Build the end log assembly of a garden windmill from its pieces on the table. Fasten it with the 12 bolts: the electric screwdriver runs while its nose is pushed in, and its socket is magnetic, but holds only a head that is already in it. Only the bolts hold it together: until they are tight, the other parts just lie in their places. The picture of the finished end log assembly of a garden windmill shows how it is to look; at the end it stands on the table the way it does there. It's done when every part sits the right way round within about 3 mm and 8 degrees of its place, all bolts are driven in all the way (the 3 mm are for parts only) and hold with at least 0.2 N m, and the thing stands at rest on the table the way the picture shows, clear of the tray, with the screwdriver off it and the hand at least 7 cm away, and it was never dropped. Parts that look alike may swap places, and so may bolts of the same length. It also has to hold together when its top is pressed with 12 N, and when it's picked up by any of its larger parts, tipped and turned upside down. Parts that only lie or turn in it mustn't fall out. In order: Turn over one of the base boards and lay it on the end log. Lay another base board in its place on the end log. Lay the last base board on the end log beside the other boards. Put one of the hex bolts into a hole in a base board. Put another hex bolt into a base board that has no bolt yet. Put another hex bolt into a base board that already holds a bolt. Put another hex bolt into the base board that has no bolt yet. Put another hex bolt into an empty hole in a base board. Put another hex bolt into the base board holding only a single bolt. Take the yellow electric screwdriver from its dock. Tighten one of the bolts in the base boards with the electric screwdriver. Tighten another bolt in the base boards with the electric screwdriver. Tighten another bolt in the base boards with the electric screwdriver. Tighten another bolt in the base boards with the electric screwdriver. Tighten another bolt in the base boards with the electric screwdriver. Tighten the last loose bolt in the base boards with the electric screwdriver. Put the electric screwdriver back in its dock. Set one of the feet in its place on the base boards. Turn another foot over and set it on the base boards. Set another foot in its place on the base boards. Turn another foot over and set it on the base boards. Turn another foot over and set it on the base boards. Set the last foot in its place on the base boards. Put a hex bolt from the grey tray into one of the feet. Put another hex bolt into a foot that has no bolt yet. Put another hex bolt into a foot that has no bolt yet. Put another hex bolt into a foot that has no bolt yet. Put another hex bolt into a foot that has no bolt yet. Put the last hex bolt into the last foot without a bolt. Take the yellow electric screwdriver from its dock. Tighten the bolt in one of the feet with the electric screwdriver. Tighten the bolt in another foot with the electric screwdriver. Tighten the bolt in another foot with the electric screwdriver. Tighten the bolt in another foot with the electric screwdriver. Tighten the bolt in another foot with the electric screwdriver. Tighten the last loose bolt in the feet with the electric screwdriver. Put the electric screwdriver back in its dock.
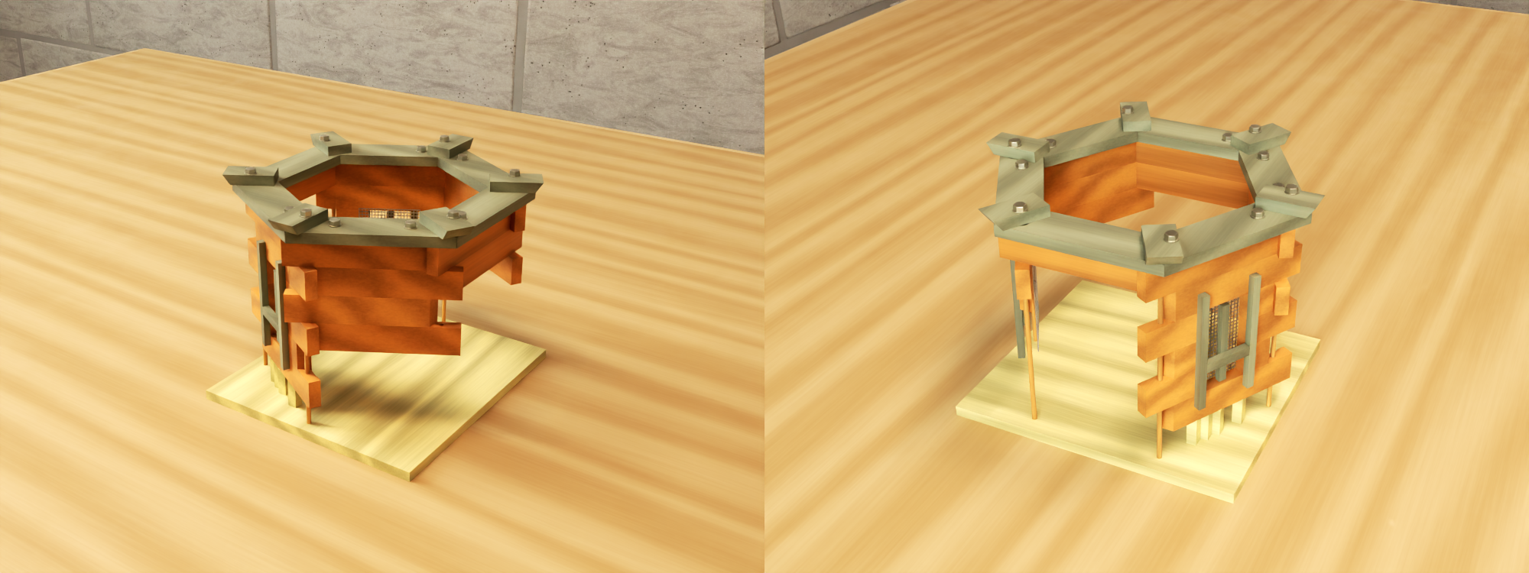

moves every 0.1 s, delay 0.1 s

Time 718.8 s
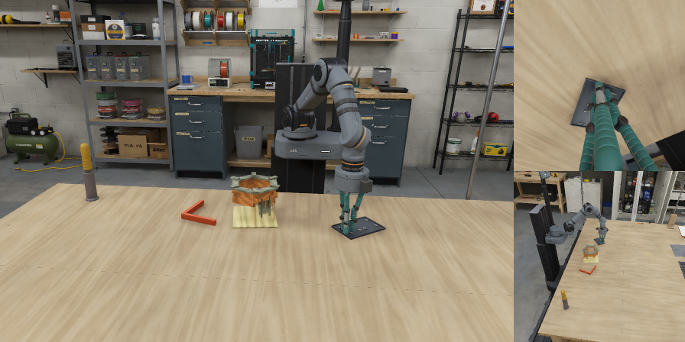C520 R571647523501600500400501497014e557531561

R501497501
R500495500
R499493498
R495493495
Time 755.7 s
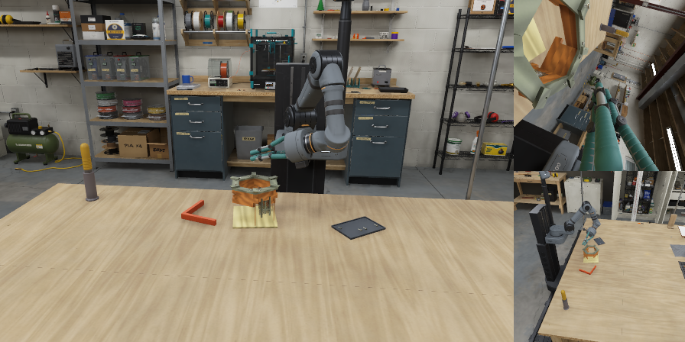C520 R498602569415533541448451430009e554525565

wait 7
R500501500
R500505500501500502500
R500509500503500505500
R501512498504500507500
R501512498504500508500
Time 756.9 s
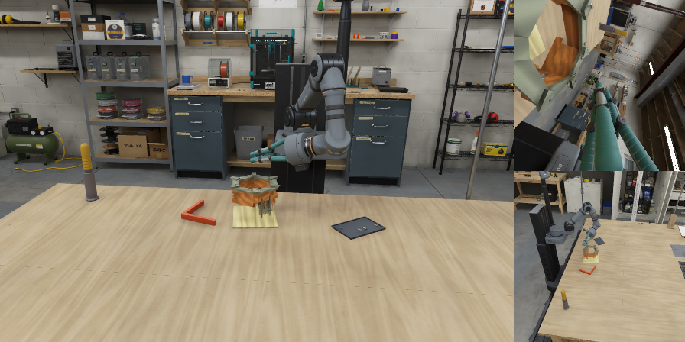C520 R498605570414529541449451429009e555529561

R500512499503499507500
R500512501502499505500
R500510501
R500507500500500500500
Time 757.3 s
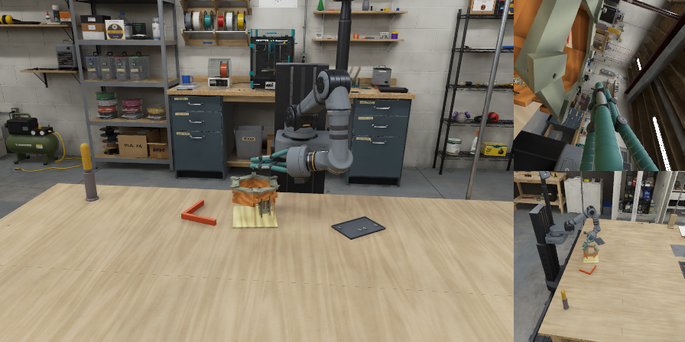C520 R498610569411517542455449427009e559541553

R499505500
R499504500
hold
R500501500
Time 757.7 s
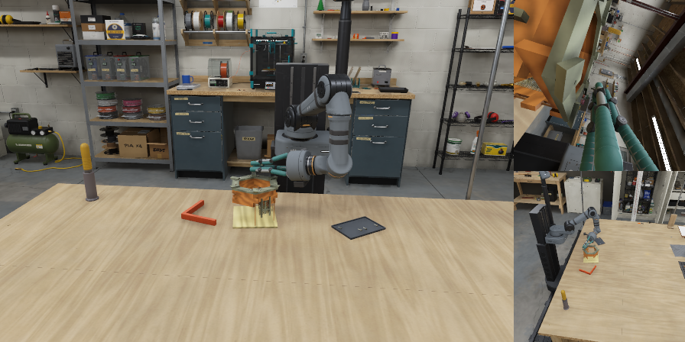C520 R498612569411517542455449426009e559543552

hold
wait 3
R500500500500500501500
R500501500
R500502500
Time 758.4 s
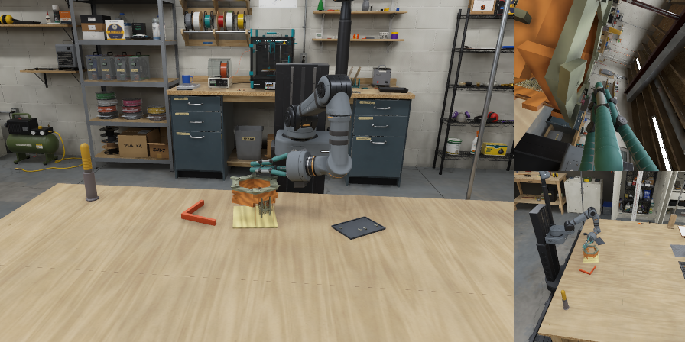C520 R498613569411517542455449427009e559543552

hold
R500501501
R500502501
hold
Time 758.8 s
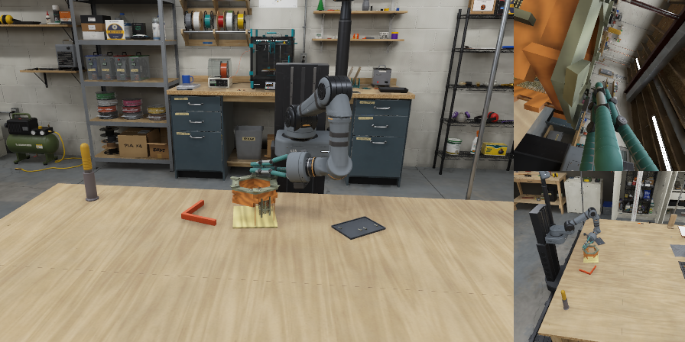C520 R498613569411516542456449427009e560544552

hold
R500501499
hold
R500501500
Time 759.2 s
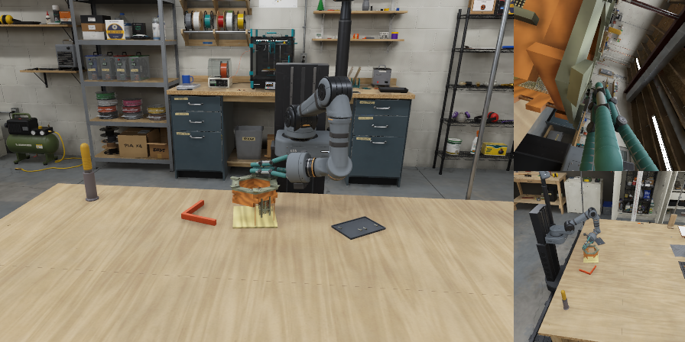C520 R498614569411516542456449427009e560544551

hold
R500501500
R500501500
R500501500
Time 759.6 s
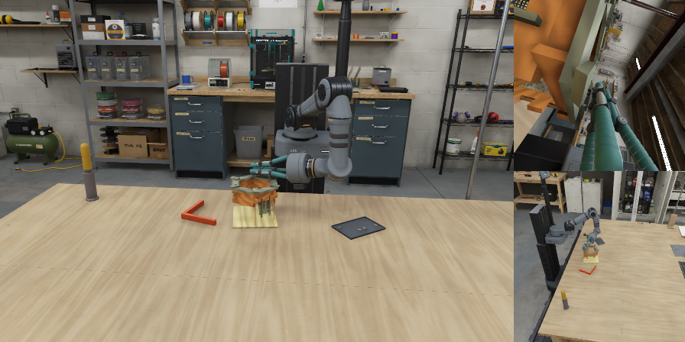C520 R498614569411516542456449427009e560545551

hold
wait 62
R500501500500500500514
R500500500500500500505
R500500500
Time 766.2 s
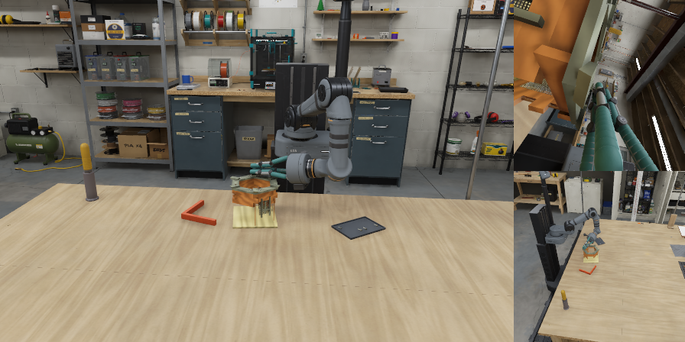C520 R498615569411516542456449427010e560545551

hold
R500500500
R500499500
R500497500
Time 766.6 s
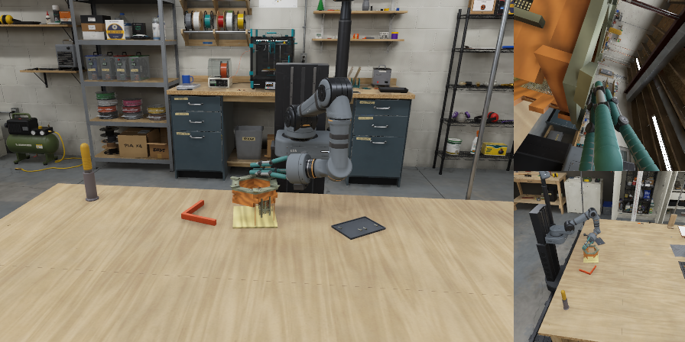C520 R498615569411516542456449427014e560545551

R501496499
R503495499
R504493499499500498500
R503490499498500496500
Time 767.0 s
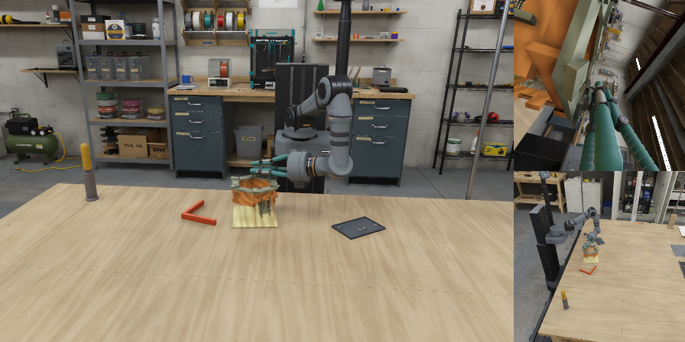C520 R498613569411517542455449427014e560544552

R502487499497500493500
R502484499495500489500
R501482499494500486500
R502483499494500484500
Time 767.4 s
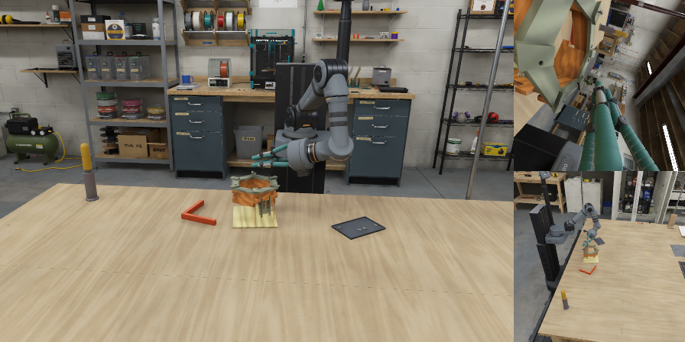C520 R500606568414532540449451430014e557532560

R512489494501497484500
R525496487510492484500
R535502482515488481500
R538506480516485479500
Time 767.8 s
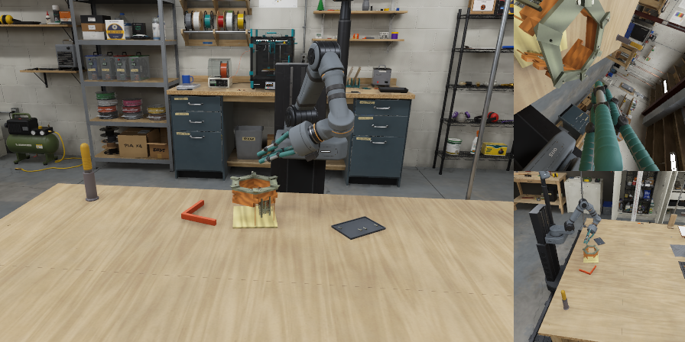C520 R507603564422551537444469423014e553519572

R539508480516483478500
R541509479516482478500
R542511479515480478500
R542513481513479478500
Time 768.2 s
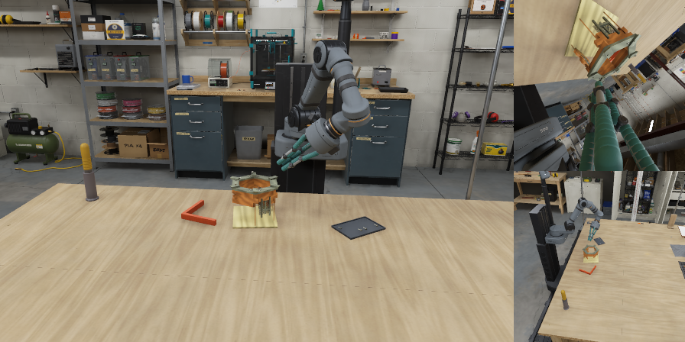C520 R524606555433567532462506408014e558518574

R542517482512478478500
R541521481511477479500
R541524481510476479500
R541524482509475479500
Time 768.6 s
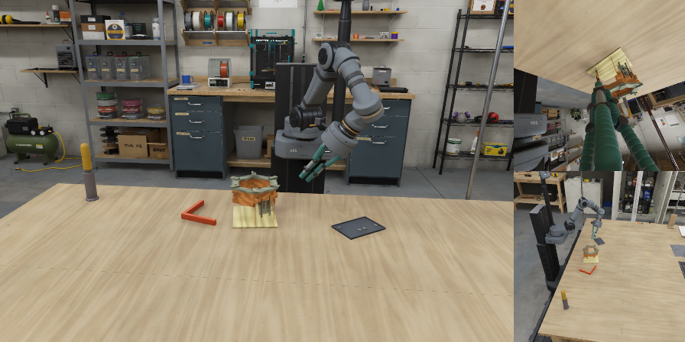C520 R542613547448582525500529404014e562519574

R541523484507474480500
R542523485505473481500
R542524485504473481500
R542525484503472482500
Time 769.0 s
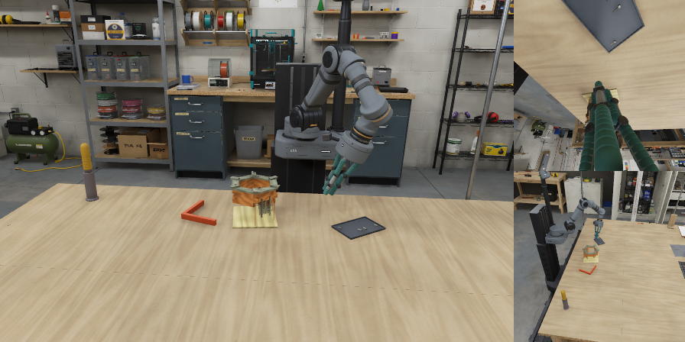C520 R560623540464592516546532417014e565521572

R543525483502471482500
R545524484501471483500
R544522485499472484500
R542520487498473485500
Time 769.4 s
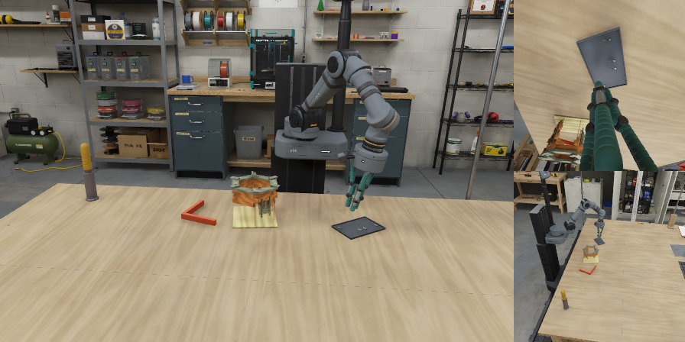C520 R579633533483598507582518446014e569525569

R535517489497477487500
R527515491497481490500
R518513494498487493500
R511510496498493496500
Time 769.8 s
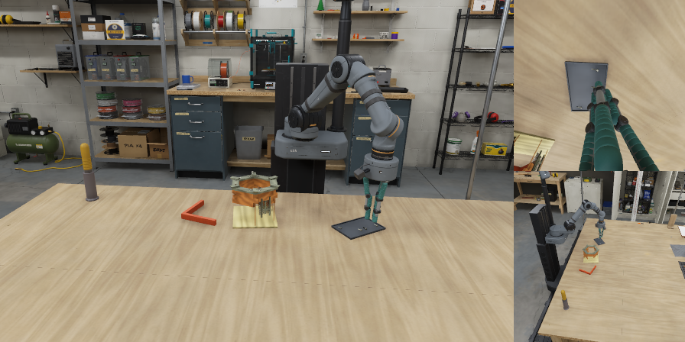C520 R593640528498600501597503475014e572529567

R505506498
hold
hold
hold
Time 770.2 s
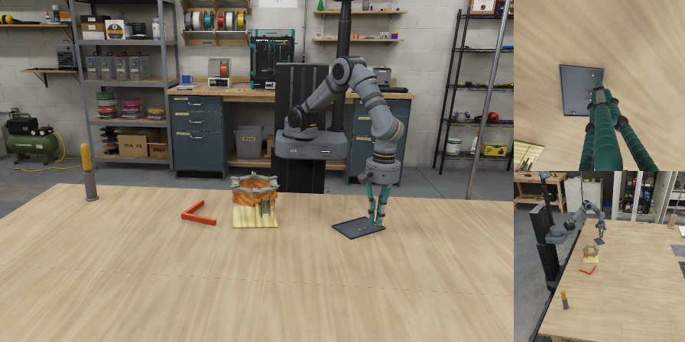C520 R595642527500600499598500479014e572530566

hold
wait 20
R500501500
R498503500500499499500
R496504501500498499500
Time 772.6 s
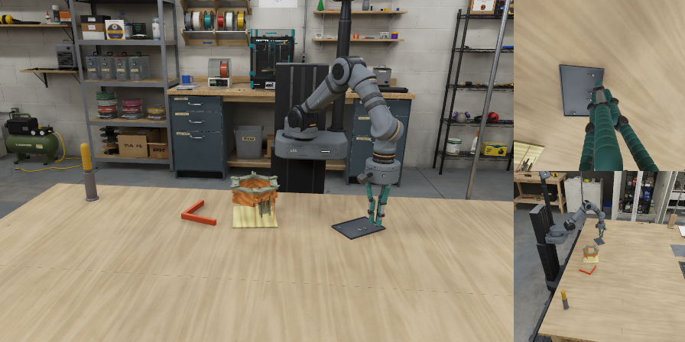C520 R595643527500600499598500479014e572530566

R495504501501498500500
R496503501500498500500
R496503501500497500500
R496503501
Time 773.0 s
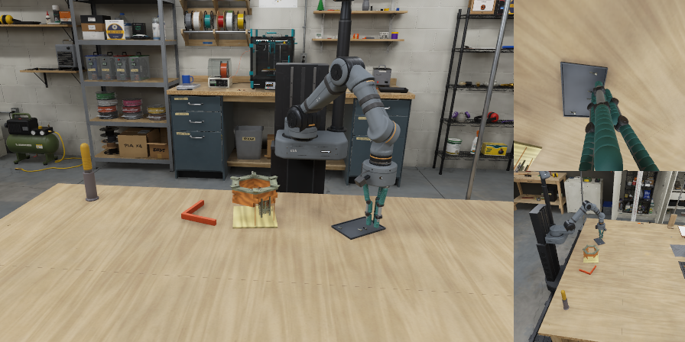C520 R593644527501600499598499482014e571530565

R496503501500498500500
R497503501
R498503500500499500500
R500503499
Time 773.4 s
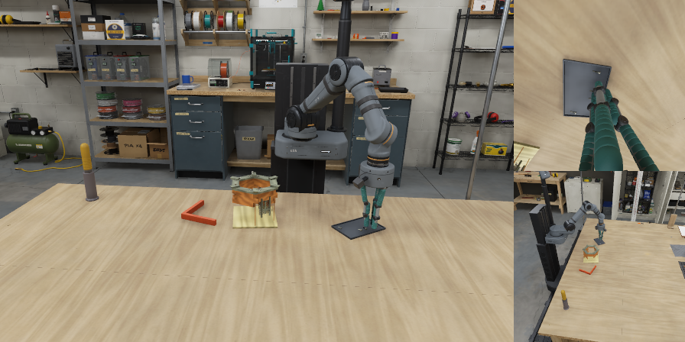C520 R592646528501600499599499485014e570531565

R500503499
R500502500
R500501501
R500501500
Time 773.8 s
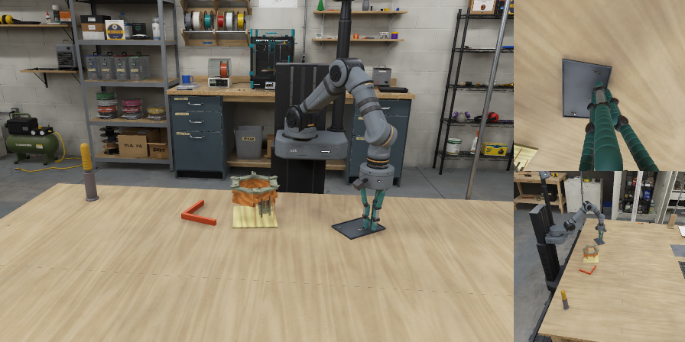C520 R591647528501600500599499485014e570531564

R500502500
hold
R500500500
hold
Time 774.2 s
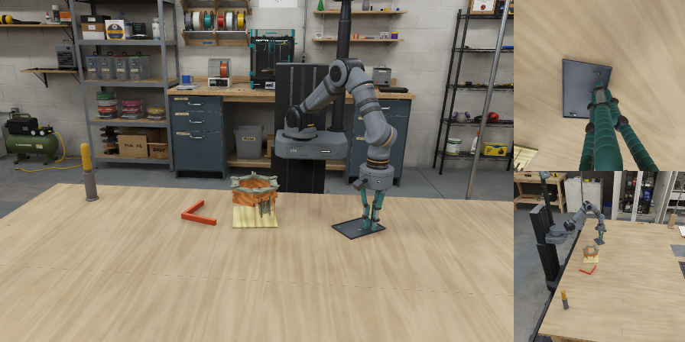C520 R591647528501600500599499485014e570532564

hold
hold
hold
hold
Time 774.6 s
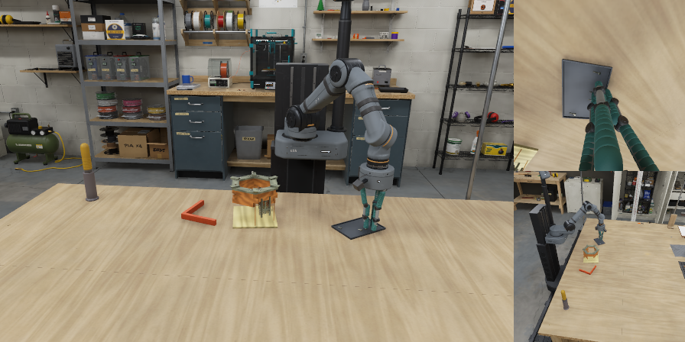C520 R592647528501600500599499485014e570532564

hold
hold
R500501500
R500502501500506501500
R499502503500513501500
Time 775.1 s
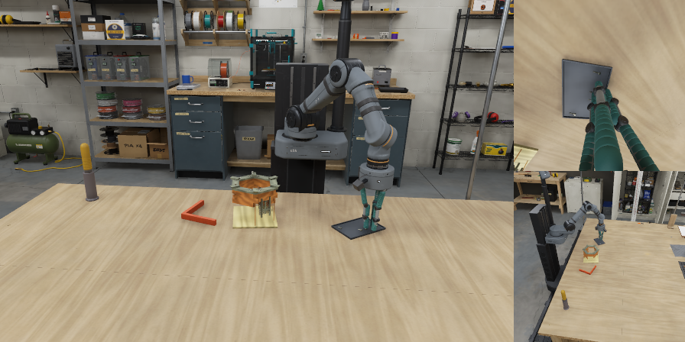C520 R592647528501600500599499485014e570532564

R499501505500517500500
R498501505500518500500
R498502505500518500500
R499502506500518500500
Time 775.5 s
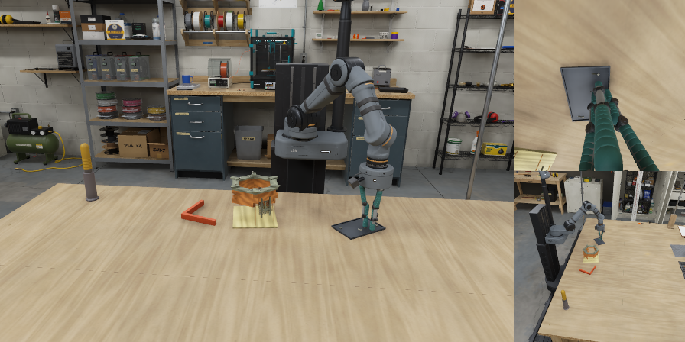C520 R591647529500600499593500463014e571531565

R499500505500513500500
R500499502
R500497500
R500494499
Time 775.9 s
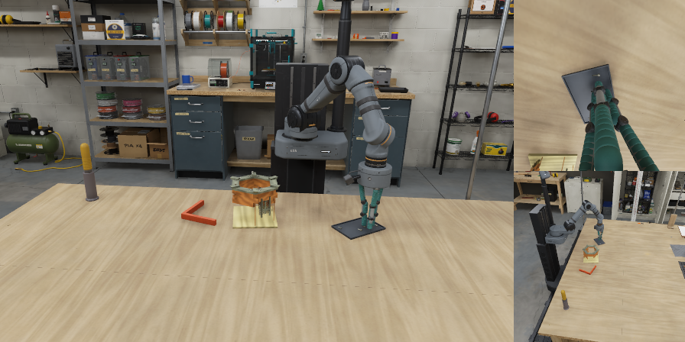C520 R591647531500600499585500447014e571530566

R502493501
R504493505
R504495506
R504496505
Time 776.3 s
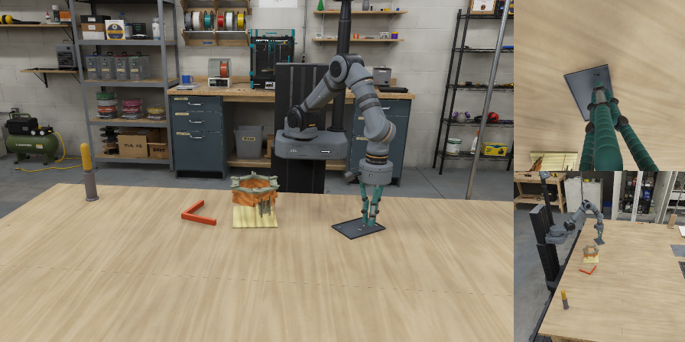C520 R592644532500600499585500447014e571528568

R502498503
hold
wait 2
R500500500
hold
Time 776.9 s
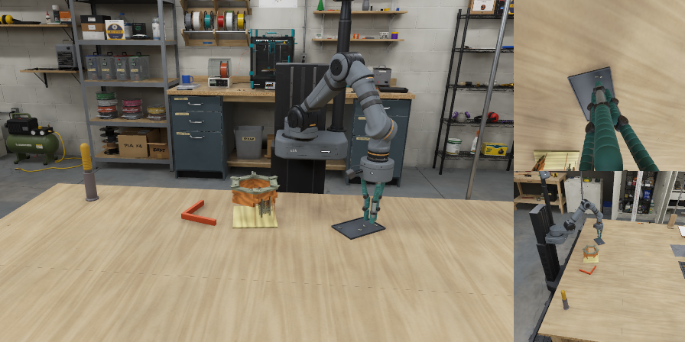C520 R593643533500600499585500447014e571527569

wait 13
R497502498501501500500
R493503496501502499500
R491504495
R492504495500501500500
